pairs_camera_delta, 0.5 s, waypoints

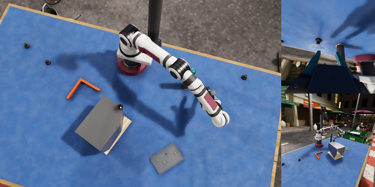R 320 -4 1279, -8 -46 88, -99 12 -3, 52. Camera 1307, -1 -30 -95

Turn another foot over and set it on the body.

position x=+43 y=-28 z=+39 rotation rx=+8.5 ry=+6.2 rz=+17.8
